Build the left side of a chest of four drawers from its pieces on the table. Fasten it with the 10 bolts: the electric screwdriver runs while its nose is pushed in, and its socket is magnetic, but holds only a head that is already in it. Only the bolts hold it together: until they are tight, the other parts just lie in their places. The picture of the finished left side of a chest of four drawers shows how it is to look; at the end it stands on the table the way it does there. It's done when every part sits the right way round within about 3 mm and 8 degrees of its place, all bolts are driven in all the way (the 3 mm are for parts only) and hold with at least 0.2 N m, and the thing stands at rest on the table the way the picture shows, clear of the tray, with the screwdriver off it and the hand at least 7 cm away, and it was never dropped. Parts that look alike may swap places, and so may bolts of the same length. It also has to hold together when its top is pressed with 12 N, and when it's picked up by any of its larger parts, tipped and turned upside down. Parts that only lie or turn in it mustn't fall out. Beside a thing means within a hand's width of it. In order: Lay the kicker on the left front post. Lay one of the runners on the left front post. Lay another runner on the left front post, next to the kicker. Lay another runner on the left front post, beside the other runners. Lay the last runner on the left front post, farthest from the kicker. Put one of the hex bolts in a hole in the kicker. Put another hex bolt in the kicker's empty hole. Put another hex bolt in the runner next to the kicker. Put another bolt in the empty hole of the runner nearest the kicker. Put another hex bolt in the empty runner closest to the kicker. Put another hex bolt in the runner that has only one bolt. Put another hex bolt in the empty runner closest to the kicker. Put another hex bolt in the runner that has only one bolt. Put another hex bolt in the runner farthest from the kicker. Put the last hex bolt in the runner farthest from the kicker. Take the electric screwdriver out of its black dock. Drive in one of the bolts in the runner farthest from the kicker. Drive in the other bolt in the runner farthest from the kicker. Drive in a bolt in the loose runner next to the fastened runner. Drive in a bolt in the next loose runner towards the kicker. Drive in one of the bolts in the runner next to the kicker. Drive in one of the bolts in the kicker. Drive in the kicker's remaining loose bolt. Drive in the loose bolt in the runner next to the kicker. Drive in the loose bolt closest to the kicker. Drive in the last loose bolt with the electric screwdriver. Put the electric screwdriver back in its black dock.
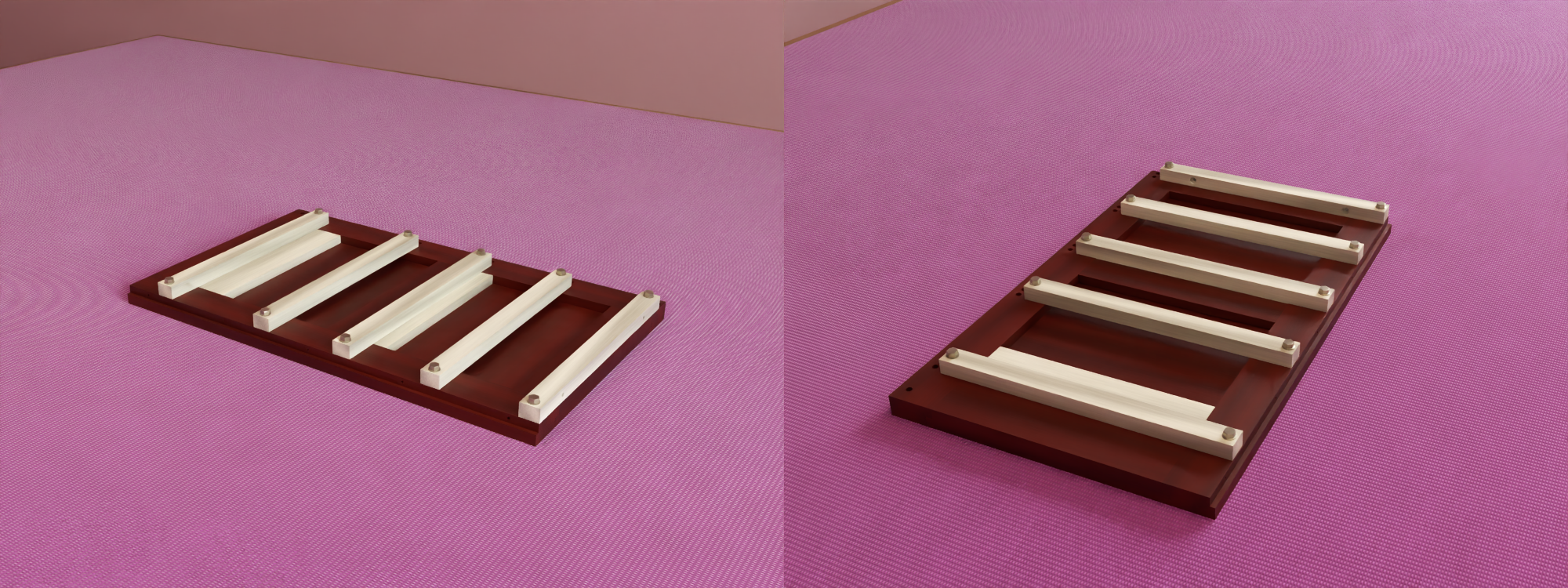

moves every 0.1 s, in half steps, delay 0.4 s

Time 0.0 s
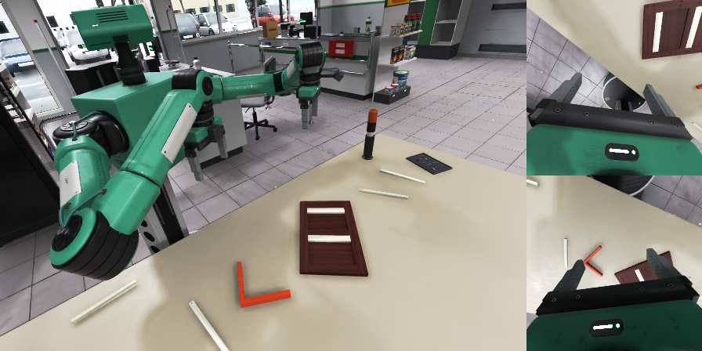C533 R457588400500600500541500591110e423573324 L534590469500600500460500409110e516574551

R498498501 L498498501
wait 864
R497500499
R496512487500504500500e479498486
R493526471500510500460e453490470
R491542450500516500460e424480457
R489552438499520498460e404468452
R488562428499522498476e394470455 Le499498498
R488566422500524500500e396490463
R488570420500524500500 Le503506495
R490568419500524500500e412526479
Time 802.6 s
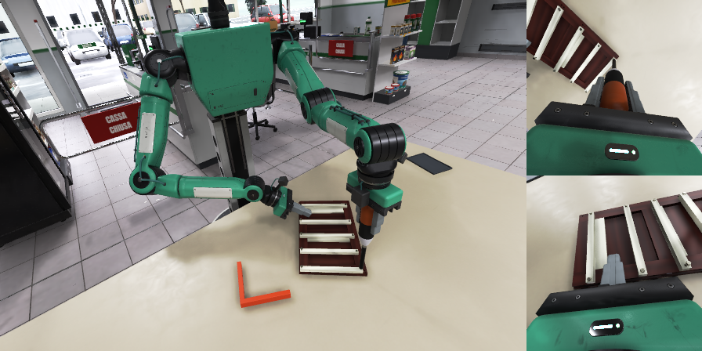C533 R526656421584553490489500401000e388615435 L551615361501600499543499410036e538570453

hold
hold
L498510501
hold
hold
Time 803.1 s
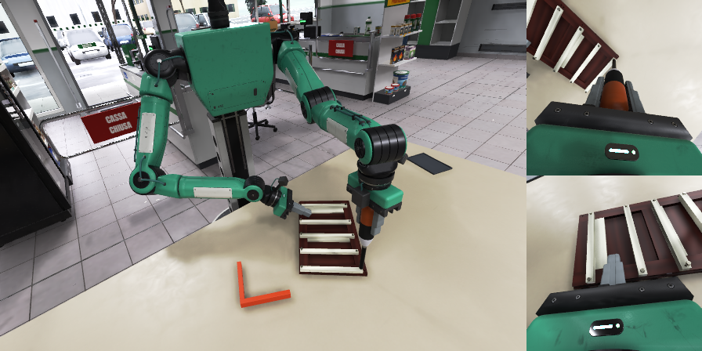C533 R526656421584553490489500401000e388615435 L551616361501600499544499410036e538570453

hold
hold
hold
hold
L499508503
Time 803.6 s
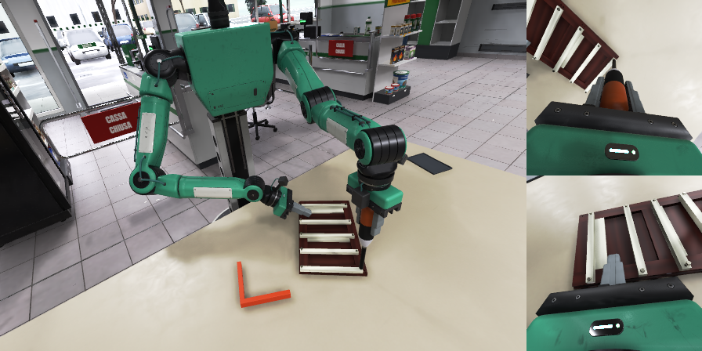C533 R526656421584553490489500401000e388615435 L551616361501600500544499410036e538570453

hold
hold
hold
hold
hold
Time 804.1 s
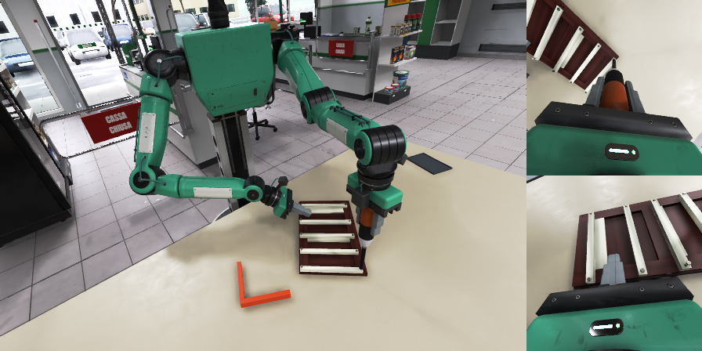C533 R526656421584553490489500401000e388615435 L551616361501600499544499410036e538570453

hold
Le482498497
L498508501
hold
hold
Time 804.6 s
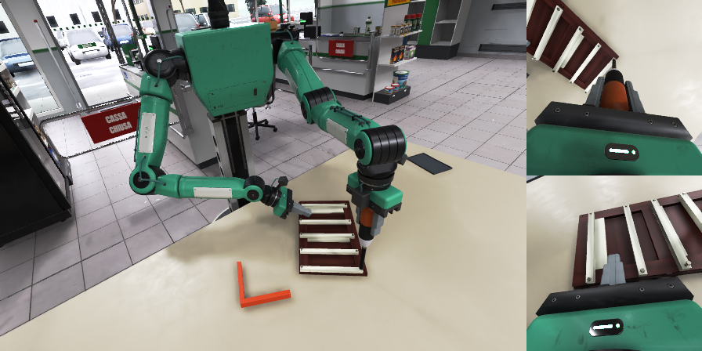C533 R526656421584553490489500401000e388615435 L551616361501600499544499410036e538570453

hold
hold
hold
L499508503
hold
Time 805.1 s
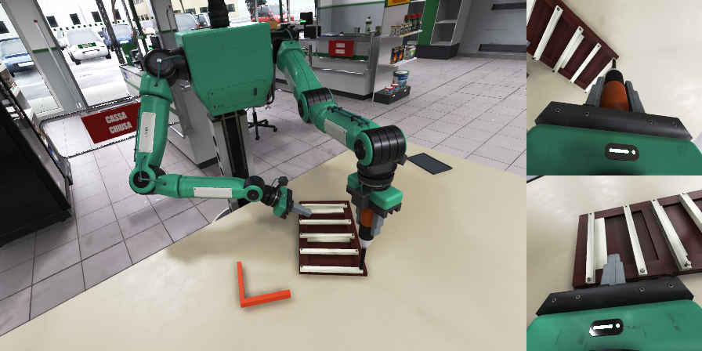C533 R526656421584553490489500401000e388615435 L551616361501600500544499410036e536570452

hold
hold
L498510501
hold
hold
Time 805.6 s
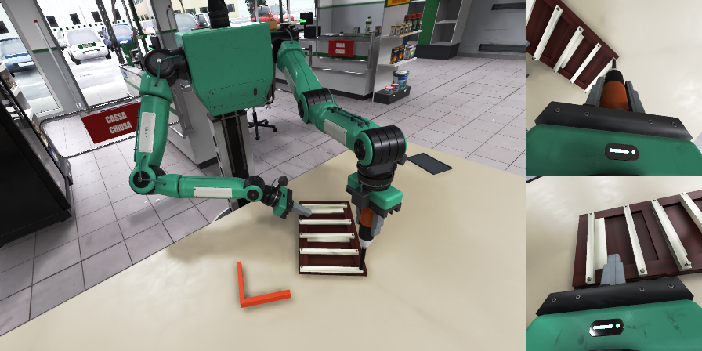C533 R526656421584553490489500401000e388615435 L551616361501600499544499410036e536570453

L499508503
hold
hold
L498510501
hold
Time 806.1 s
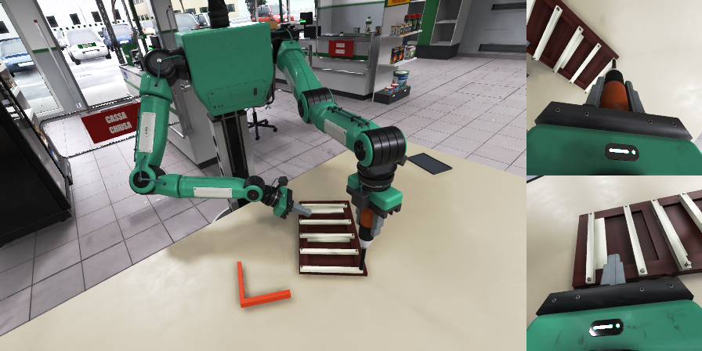C533 R526656421584553490489500401000e388615435 L551617361501600500544499410036e536570452

hold
hold
hold
hold
L499510503
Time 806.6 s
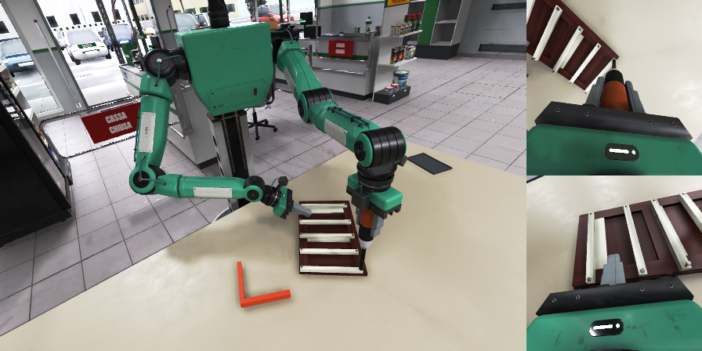C533 R526656421584553490489500401000e388615435 L551617361501600500544499410036e536570452

hold
hold
hold
hold
hold
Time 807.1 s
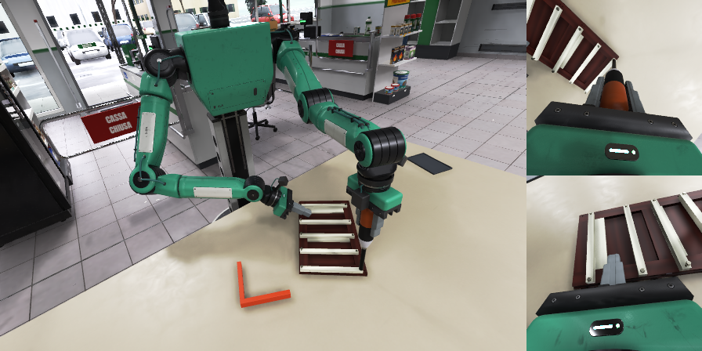C533 R526656421584553490489500401000e388615435 L551617361501600500544499410036e536570452

L499510503
hold
hold
hold
hold
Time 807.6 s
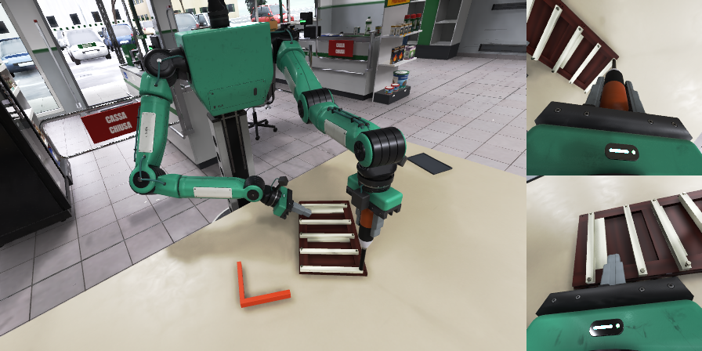C533 R526656421584553490489500401000e388615435 L551617361501600499544499410036e536570453

hold
hold
Le484500496
hold
hold
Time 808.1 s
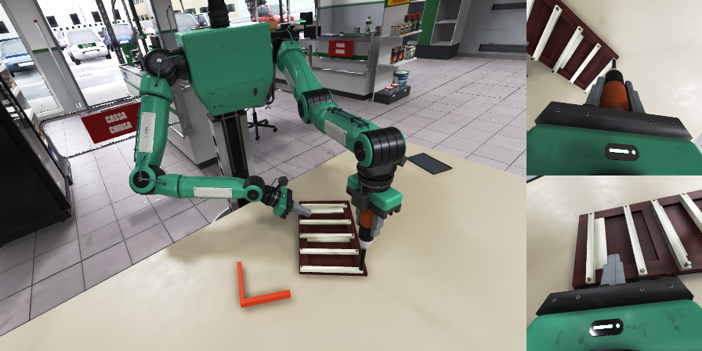C533 R526656421584553490489500401000e388615435 L551617361501600499544499410036e536570453

L501508502
L498492501501502502500
L496472501500504500500
L474460504500510500500
R480546502 L449452505500516500500
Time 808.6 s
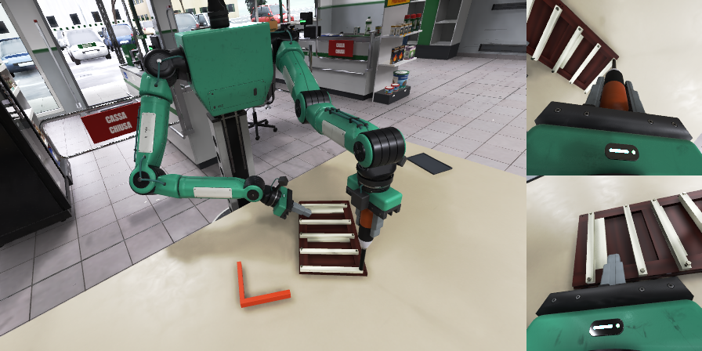C533 R526656421584553490489500401000e388615435 L551617361501600499544499410036e534570452

L423466509500522500500
L409480509500524500500e462524505
L399494510500524500500e471524507
L403498511500522500500e485516507
L413500510501520502500e495510504
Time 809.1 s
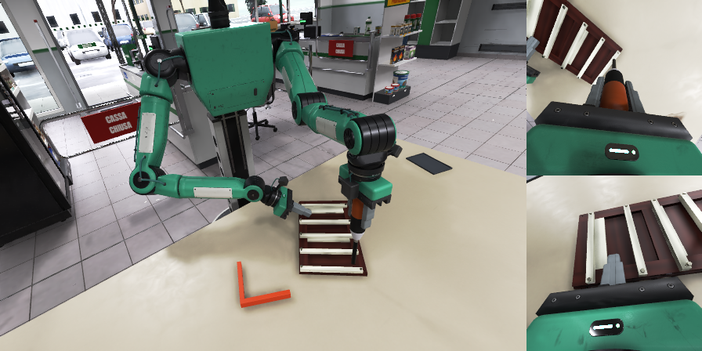C533 R526656421584553490489500401000e388615435 L544609362501600499535499406035e531571452

L427504508501516502500e501506502
L454514506501512502500e506502500
L478522503501508502500e513502502
L496520501
hold
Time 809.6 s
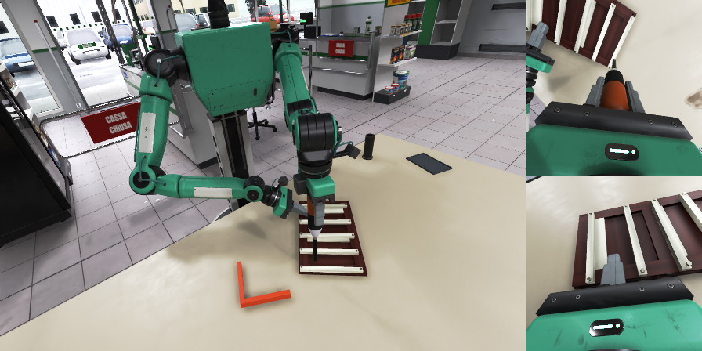C533 R526656421584553490489500401000e388615435 L517608365501600499514499401035e524579454

hold
hold
hold
L500498500
hold
hold
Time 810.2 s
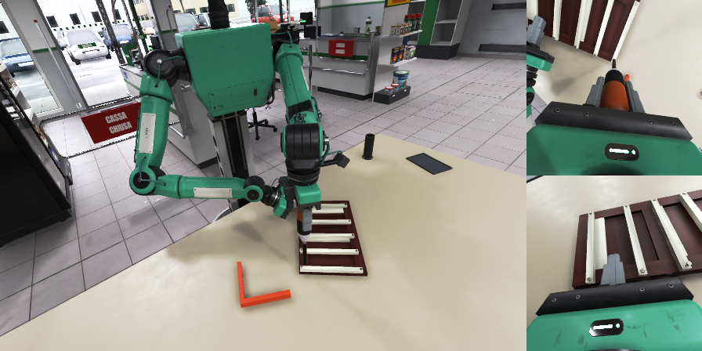C533 R526656421584553490489500401000e388615435 L514612365500600499510499401035e525580455

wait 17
L498498501
L494500502
L490502501e501494497
L488502502
L492500500
L494502500e506494498
L498502501
L501502502e512494498
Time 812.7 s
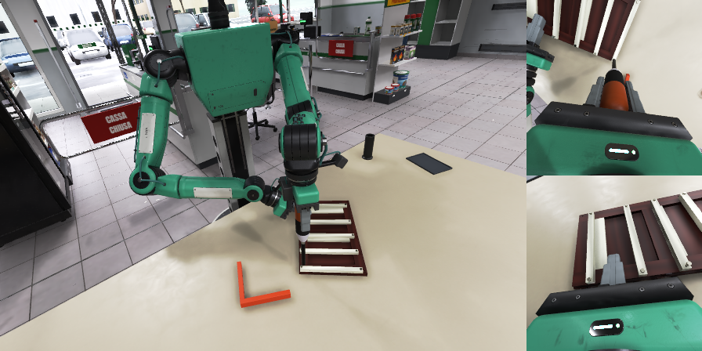C533 R526656421584553490489500401000e388615435 L513613365500600499510499401035e525579455

L501502502
Le512494498
L500502500
L500502500
hold
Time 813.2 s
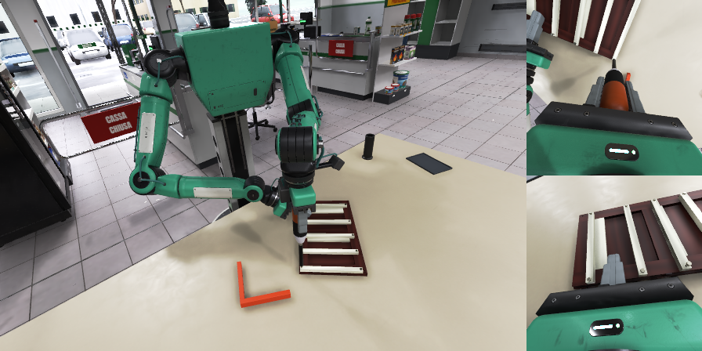C533 R526656421584553490489500401000e388615435 L512614365500600499510499401035e527579455

hold
L501500502
hold
hold
hold
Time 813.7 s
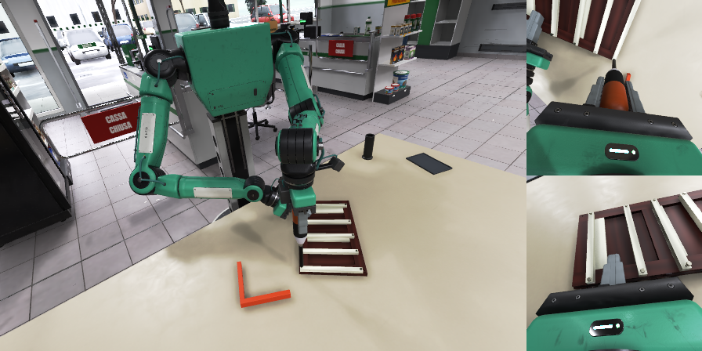C533 R526656421584553490489500401000e388615435 L512614365500600499510499401035e528579455

hold
hold
hold
hold
hold
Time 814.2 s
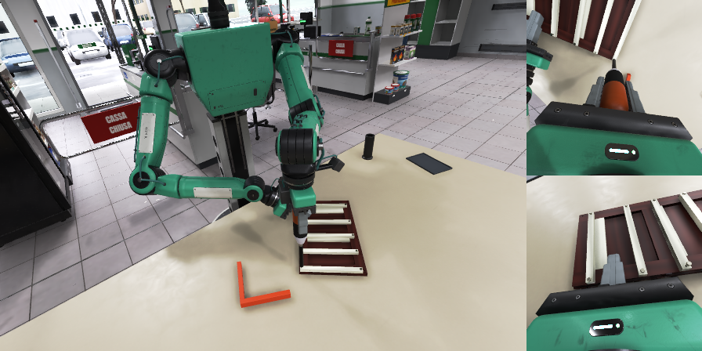C533 R526656421584553490489500401000e388615435 L512615366500600499510499401035e528579455

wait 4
L500500500
L500502500
L501506502
L501510502
hold
hold
L500508500
hold
hold
hold
